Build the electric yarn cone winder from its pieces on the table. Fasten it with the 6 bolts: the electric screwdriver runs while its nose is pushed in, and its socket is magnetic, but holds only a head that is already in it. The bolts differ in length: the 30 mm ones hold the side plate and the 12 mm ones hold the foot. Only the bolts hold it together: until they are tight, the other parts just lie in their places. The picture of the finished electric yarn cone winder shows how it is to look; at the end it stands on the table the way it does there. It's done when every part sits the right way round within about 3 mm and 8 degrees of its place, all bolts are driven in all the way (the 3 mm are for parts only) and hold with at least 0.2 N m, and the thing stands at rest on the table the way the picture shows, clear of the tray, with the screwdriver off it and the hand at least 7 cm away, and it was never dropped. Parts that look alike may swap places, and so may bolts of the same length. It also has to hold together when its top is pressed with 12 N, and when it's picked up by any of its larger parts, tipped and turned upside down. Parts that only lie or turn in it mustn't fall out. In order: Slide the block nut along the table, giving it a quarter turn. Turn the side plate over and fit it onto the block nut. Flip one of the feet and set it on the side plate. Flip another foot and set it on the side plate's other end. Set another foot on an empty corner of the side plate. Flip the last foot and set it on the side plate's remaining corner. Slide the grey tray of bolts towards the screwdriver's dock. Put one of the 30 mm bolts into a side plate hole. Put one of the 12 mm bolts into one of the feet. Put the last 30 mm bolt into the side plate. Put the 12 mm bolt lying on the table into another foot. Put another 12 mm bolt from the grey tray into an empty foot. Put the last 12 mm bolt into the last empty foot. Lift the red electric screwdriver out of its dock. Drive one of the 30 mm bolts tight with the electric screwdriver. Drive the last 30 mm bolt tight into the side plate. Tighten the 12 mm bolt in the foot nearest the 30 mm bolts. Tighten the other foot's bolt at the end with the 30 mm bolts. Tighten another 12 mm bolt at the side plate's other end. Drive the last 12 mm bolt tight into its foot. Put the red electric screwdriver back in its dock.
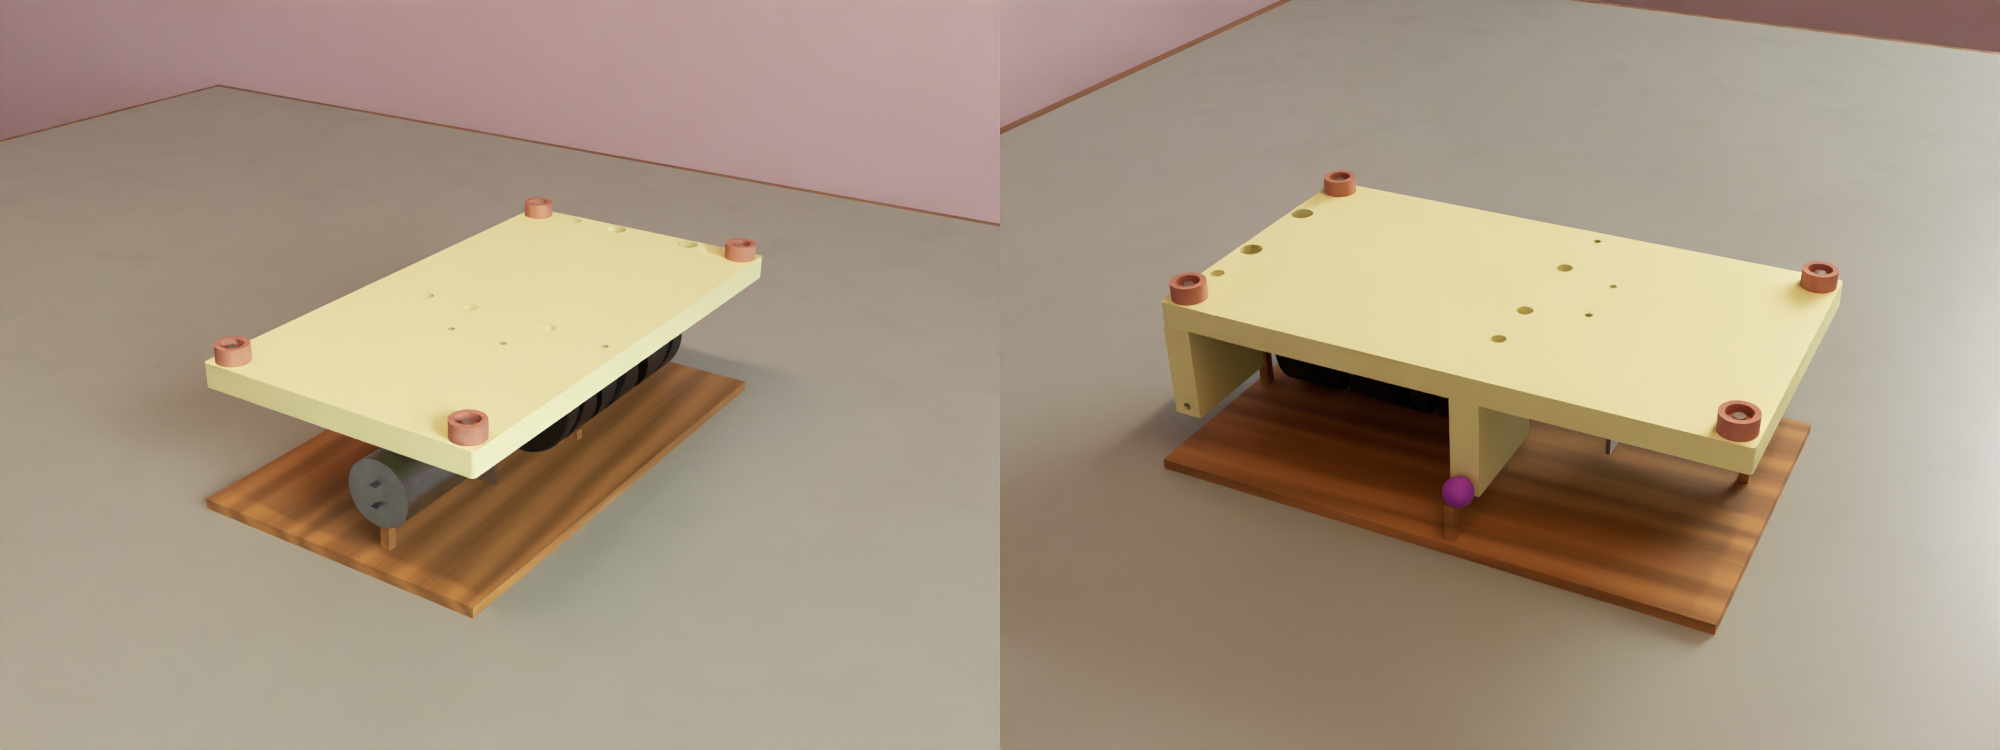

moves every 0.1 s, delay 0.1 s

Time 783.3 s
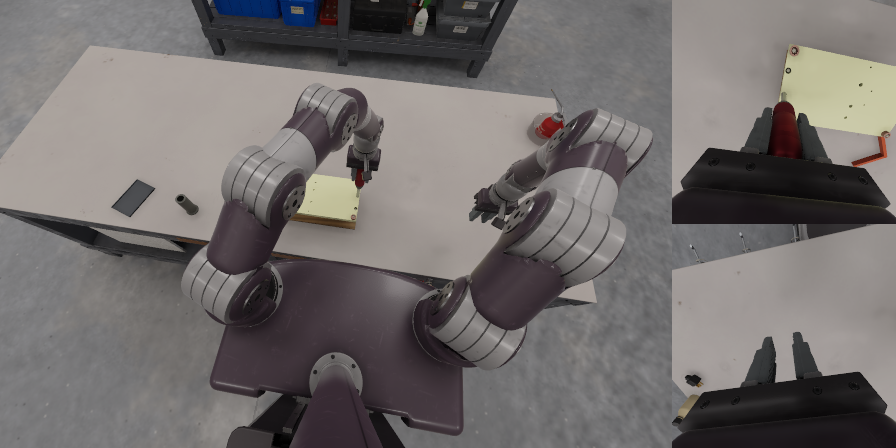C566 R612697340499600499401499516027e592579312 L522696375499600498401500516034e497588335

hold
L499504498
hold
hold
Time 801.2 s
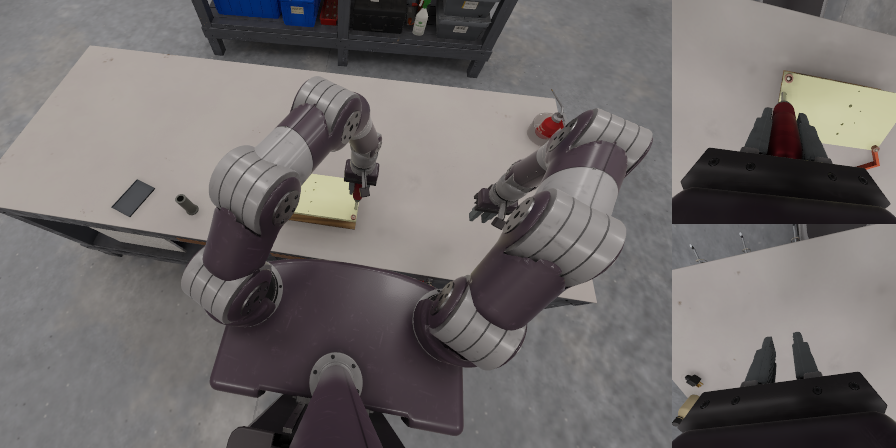C566 R612697340499600499401499516027e592579312 L520695363499600498401499516034e498581330

hold
hold
L499503499
hold
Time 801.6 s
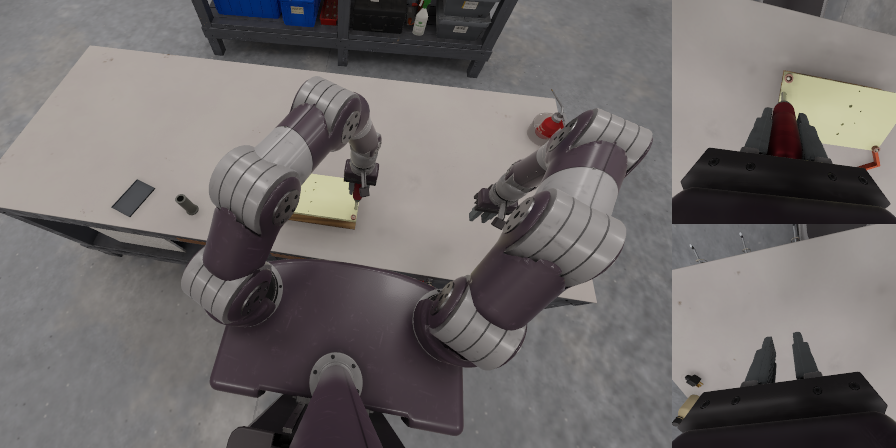C566 R612697340499600499401499516027e592579312 L520696363499600498401500516034e498581330

hold
hold
L498504498
hold
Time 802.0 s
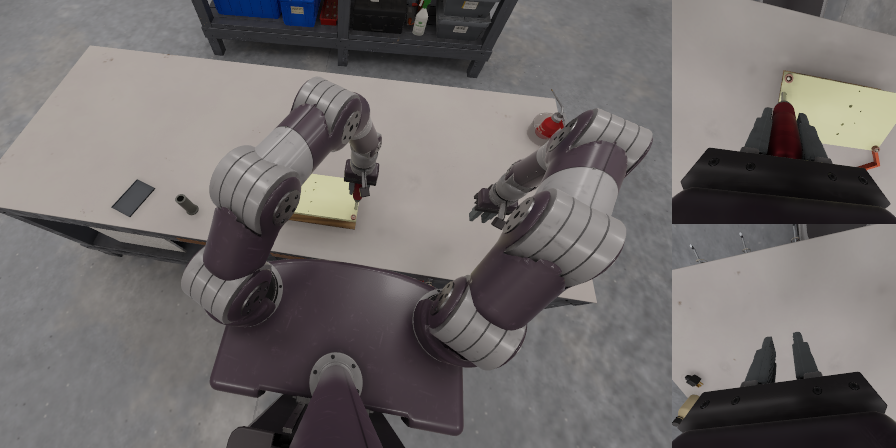C566 R612697340499600499401499516027e592579312 L520696363499600497401500516034e498582330

hold
L499503499
hold
hold
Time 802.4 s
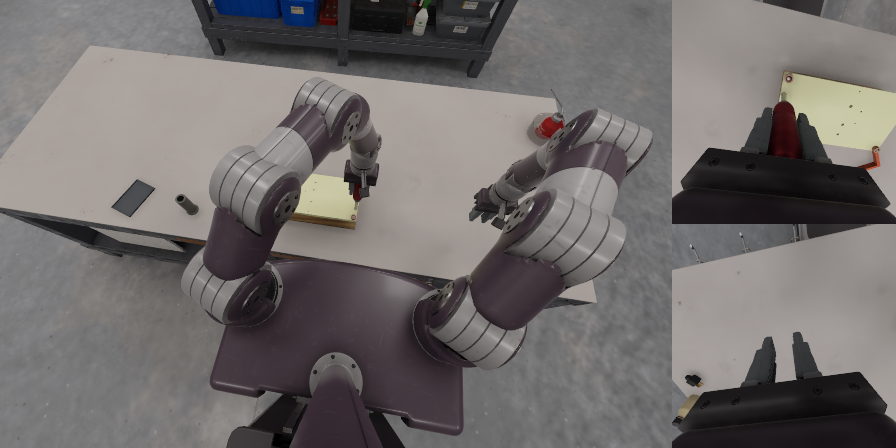C566 R612697340499600499401499516027e592579312 L520696363499600498401500516034e498582330

hold
hold
hold
L498504499
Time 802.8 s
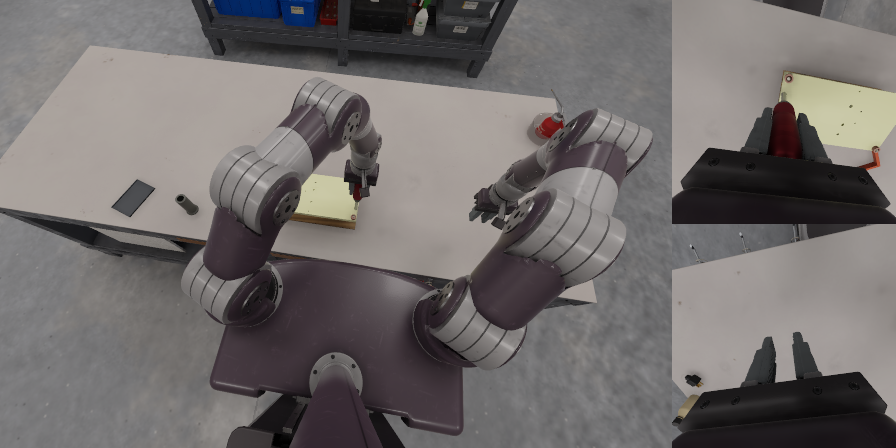C566 R612697340499600499401499516027e592579312 L520696363499600498401500516034e498582330

hold
hold
hold
L499503499
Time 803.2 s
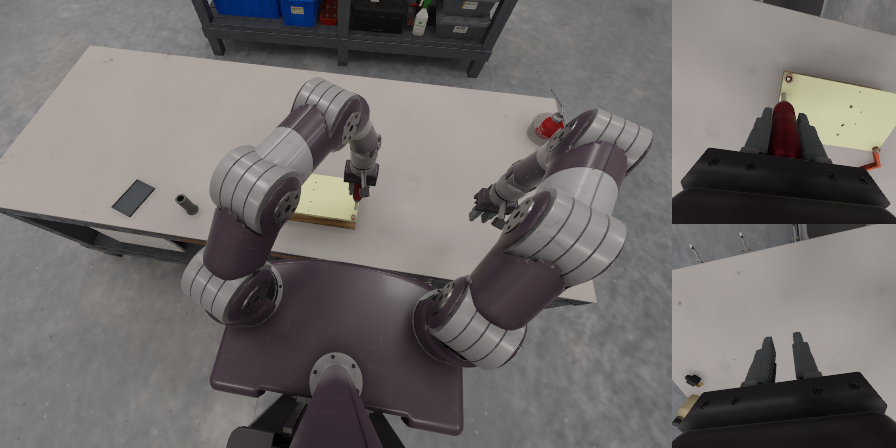C566 R612697340499600499401499516027e592579312 L520696363499600497401500515034e498582330

hold
hold
hold
hold
hold
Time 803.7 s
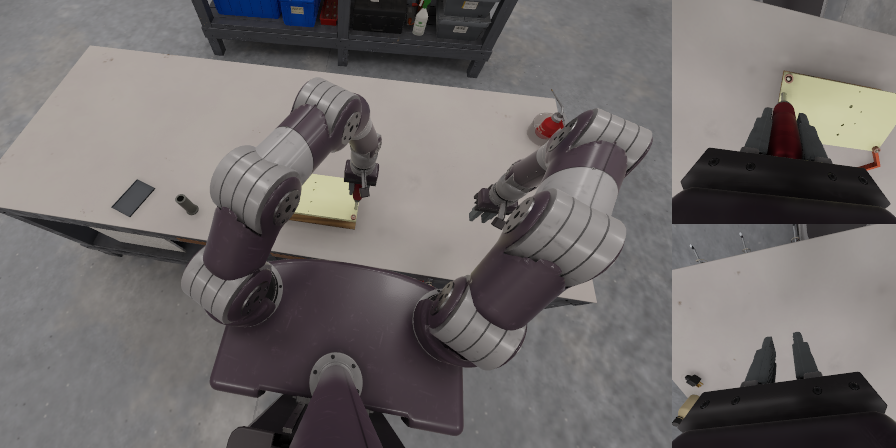C566 R612697340499600499401499516027e592579312 L520696363499600497401500516034e498582330

hold
L499504499
hold
hold
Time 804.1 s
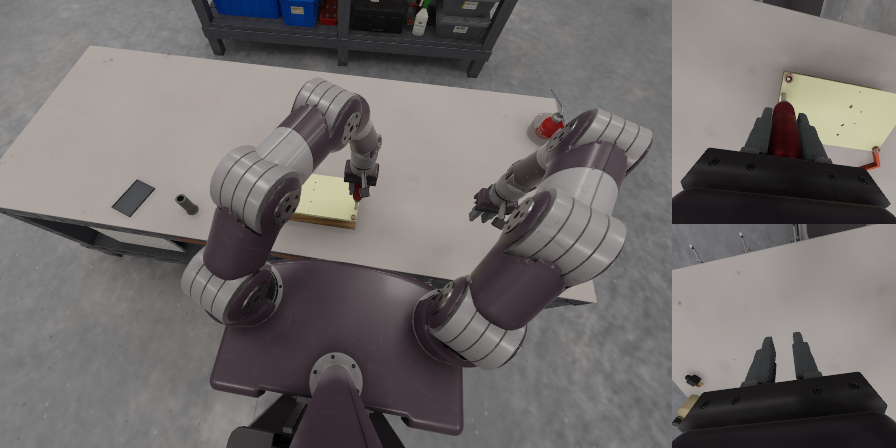C566 R612697340499600499401499516027e592579312 L520696363499600497401499516034e498582330

L498503499
hold
hold
L499504499
hold
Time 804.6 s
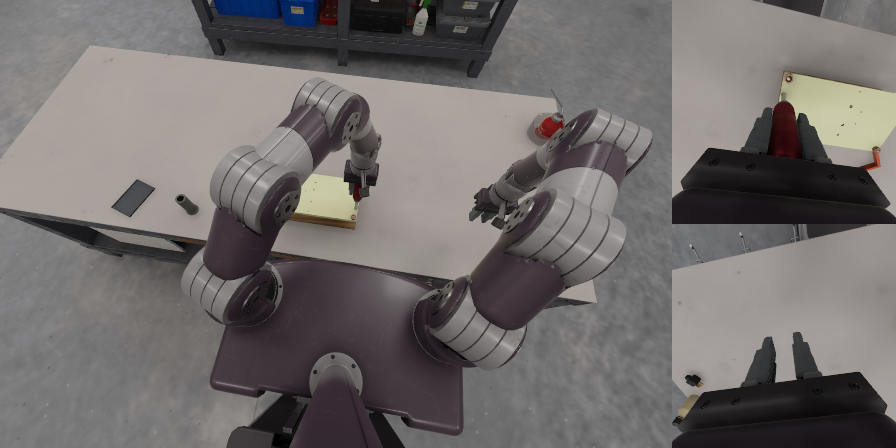C566 R612697340499600499401499516027e592579312 L520696363499600497401500516034e498582330

hold
L498503499
hold
hold
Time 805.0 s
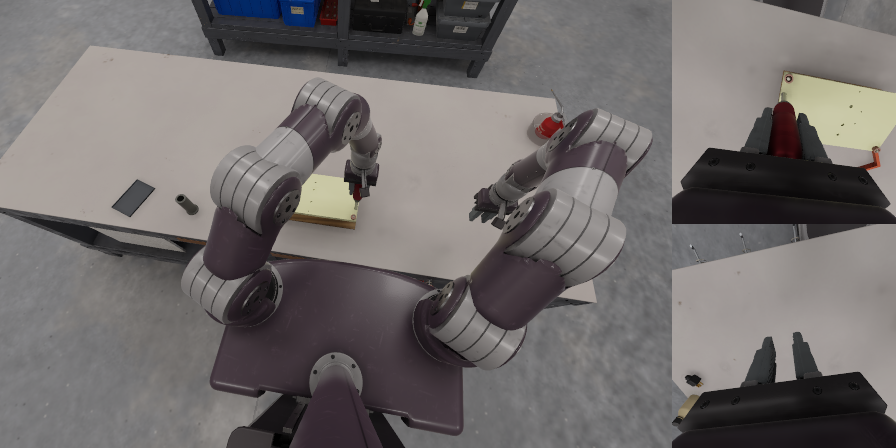C566 R612697340499600499401499516027e592579312 L520696363499600497401500516034e498582330

hold
L499504499
hold
hold
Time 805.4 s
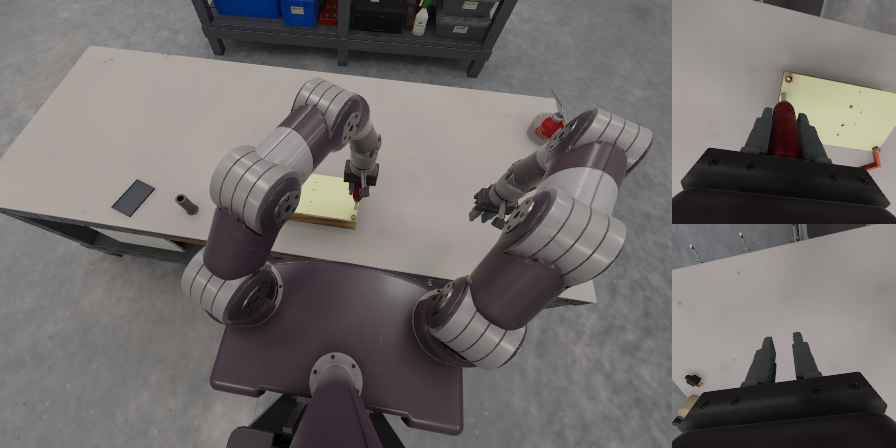C566 R612697340499600499401499516027e592579312 L520696363499600497401500516034e498582330

hold
hold
hold
hold
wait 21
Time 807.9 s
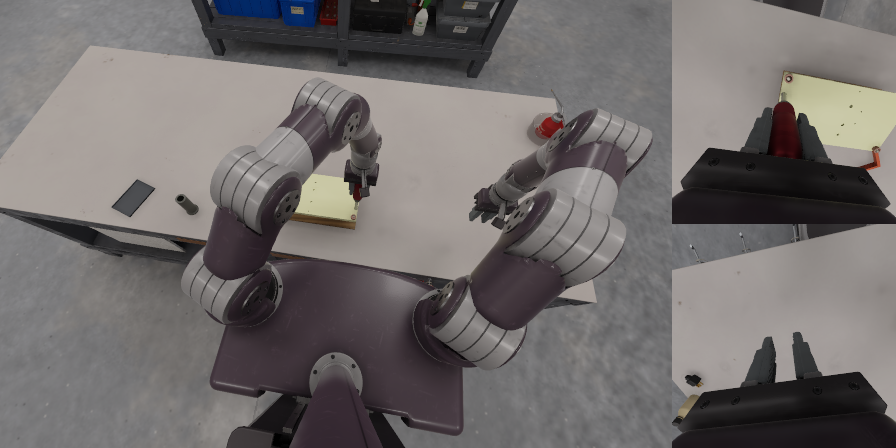C566 R612697340499600499401499516027e592579312 L520696363499600497401500516034e498582330

hold
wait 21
L498503499
L498500499
L499496499
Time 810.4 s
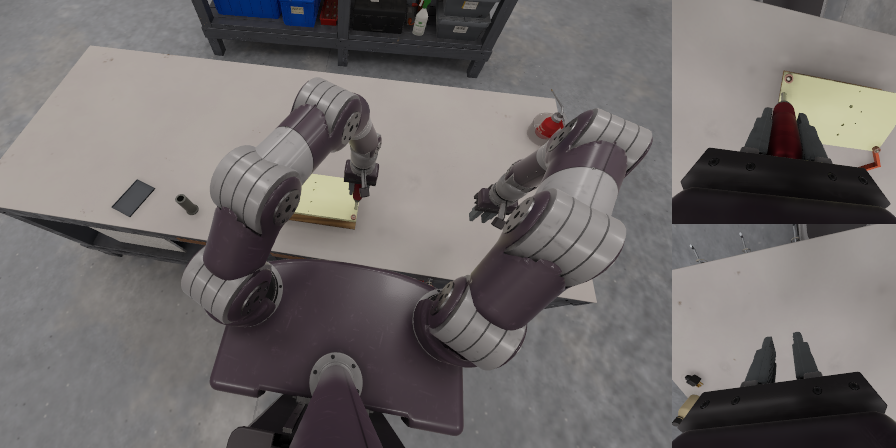C566 R612697340499600499401499516027e592579312 L520696363499600497401500516034e498582330

L499489498
L498482498
L498473495
L497471491
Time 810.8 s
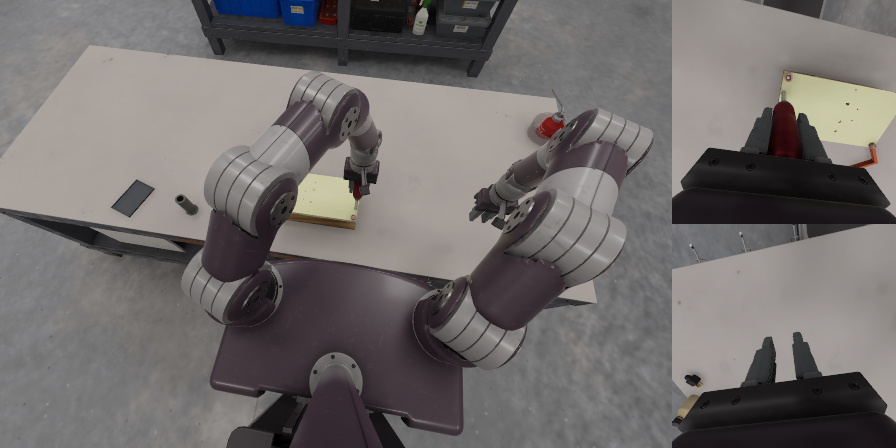C566 R612697340499600499401499516027e592579311 L519691362500600498401500516034e497578328

L495479483
L493489479
L495495484
hold
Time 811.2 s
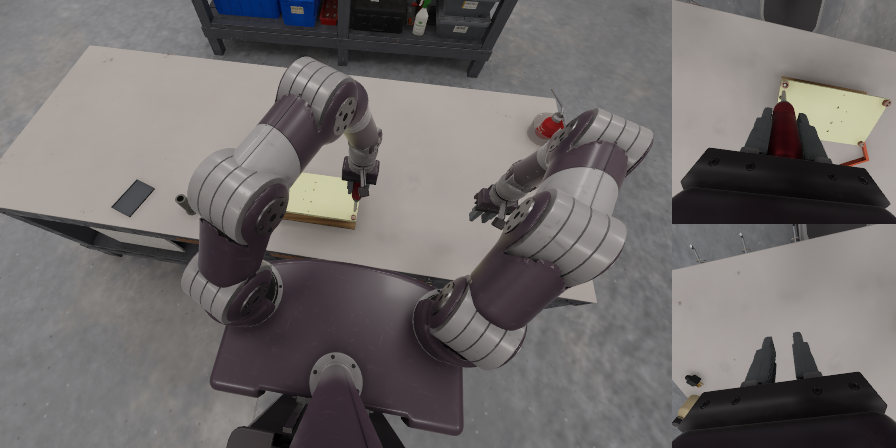C566 R612697340499600499401499516027e592579312 L518684356500600498401500516034e495570324

hold
hold
hold
hold
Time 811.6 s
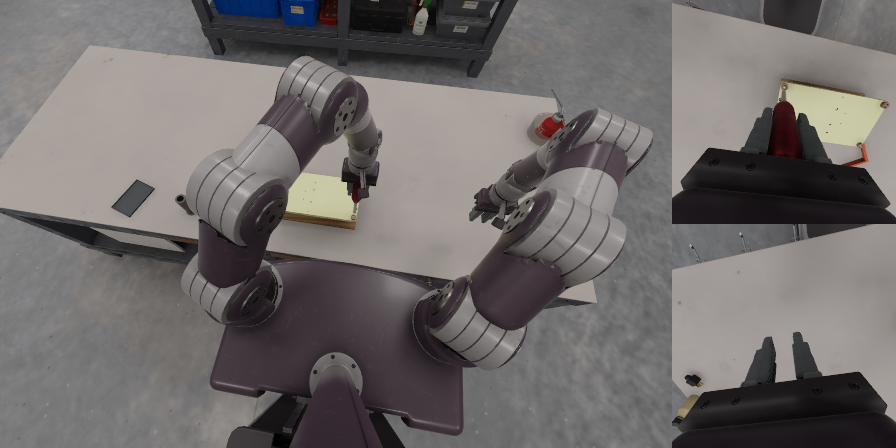C566 R612697340499600499401499516027e592579311 L518684355499600498401500516034e495569323

hold
hold
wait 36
L498499499
L498501497
